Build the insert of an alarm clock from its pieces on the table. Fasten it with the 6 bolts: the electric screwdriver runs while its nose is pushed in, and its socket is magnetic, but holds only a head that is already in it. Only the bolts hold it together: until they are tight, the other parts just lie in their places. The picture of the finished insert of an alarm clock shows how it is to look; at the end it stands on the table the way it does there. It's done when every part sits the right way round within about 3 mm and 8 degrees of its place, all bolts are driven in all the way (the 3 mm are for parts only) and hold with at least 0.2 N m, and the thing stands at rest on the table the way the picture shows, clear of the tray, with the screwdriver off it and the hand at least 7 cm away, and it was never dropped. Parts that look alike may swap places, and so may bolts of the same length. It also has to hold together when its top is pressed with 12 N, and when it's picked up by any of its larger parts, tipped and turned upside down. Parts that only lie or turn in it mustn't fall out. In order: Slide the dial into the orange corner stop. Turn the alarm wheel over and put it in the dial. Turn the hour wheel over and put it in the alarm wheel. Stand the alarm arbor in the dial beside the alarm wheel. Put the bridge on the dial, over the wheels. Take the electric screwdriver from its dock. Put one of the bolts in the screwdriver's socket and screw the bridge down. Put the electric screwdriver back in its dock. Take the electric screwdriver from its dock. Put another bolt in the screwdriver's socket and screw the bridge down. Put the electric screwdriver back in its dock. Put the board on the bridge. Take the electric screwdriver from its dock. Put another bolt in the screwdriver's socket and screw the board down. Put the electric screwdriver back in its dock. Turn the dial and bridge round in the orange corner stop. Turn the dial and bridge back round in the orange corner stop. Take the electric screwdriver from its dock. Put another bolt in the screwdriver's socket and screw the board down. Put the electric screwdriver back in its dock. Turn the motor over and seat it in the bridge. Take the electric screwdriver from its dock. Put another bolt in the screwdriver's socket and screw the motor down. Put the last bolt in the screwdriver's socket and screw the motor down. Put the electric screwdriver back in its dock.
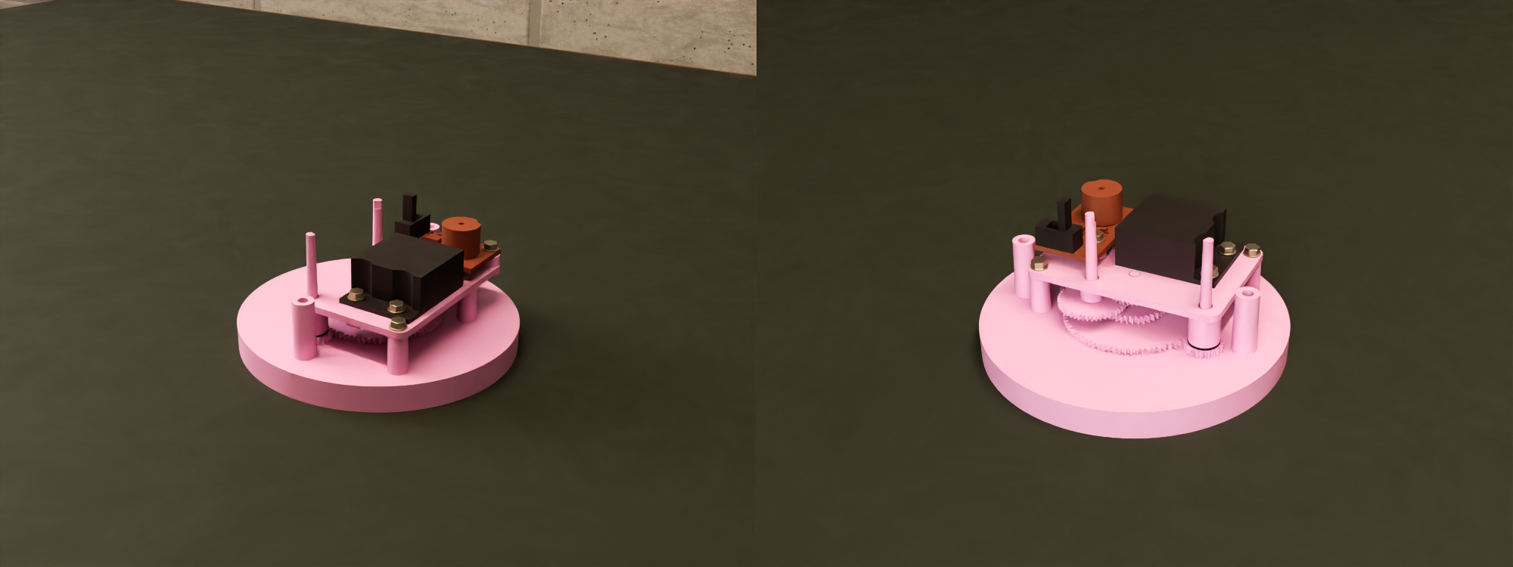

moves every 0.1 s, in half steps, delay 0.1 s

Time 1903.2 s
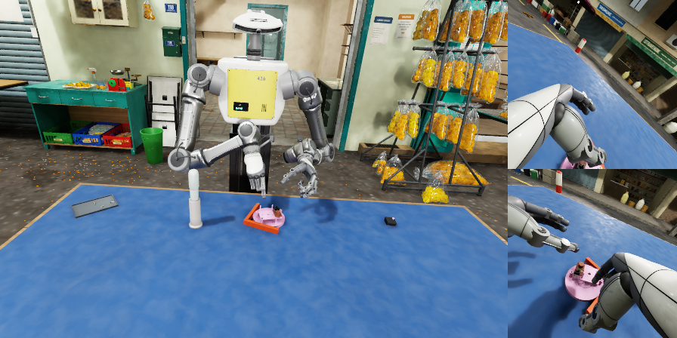C526 R513632488526596507501507400043t512510634i516592636m507547580r489544571e425625530 L540617471427532439434489574072t511493634i526405636m507404635r489457572e596632591

R459494471469484505500 L439416482480522491500t500495500i500502500m500501500r500500499e523490408
R457506470467484506500 L440416485480522491500t500493500i500504500m500504500r500500497
R456510469467482506500 L443416487481524489500t500492500
R456512469468482504500e419474514 L441416493480524491500t500501500i500501500m500501500r500500501
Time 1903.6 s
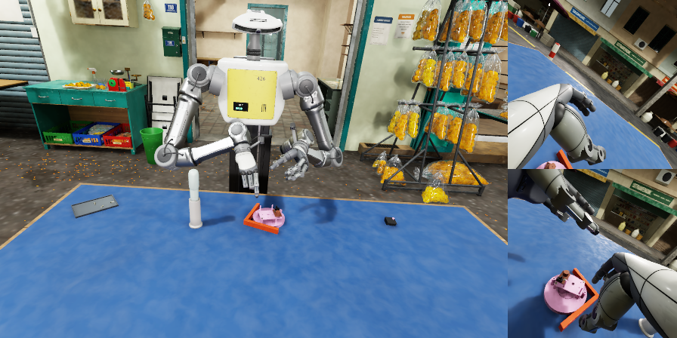C526 R504630481521597486513483402043t512510634i516592636m507547580r489544571e411621529 L526599466420529448447505584066t512489634i525407636m507407635r489457571e600631572

R457516467468484504500 L438418498478524490500
R459526469468484504500 L437420500476524488500
R462534471471484504500 L438420501476524488500e510460402
R468540475476488503500 L439420504478524490500
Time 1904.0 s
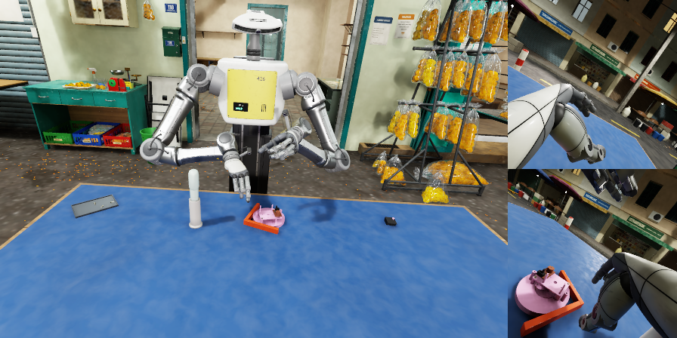C526 R495633473520592466526462411043t512510634i516592636m507547580r489544571e395616533 L513582465414529458463523590065t512489634i526409636m507408635r489457571e601626552

R477534484484492501500 L439420506478526490500
R487520494490494500500 L441420508476526488500
R494506498 L447428509476524488500
L449450511476524488500
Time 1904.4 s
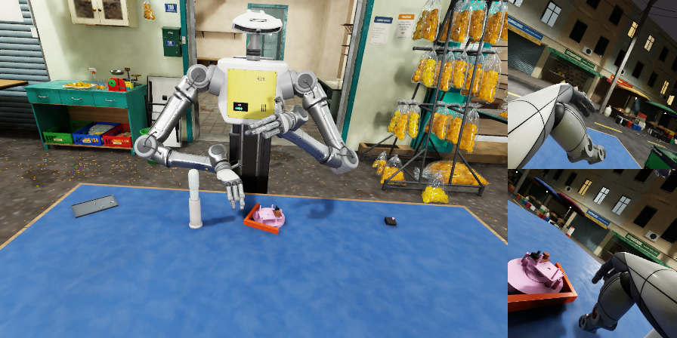C526 R490640468521587456533451419043t512510634i516592636m507547580r489544571e388615539 L499564466410531469483541590065t512490634i526408636m507408635r489457571e602616530

L449468513476524488500e504456449
L451484517476524488500
L452492520475526487500
L452494520475526487500
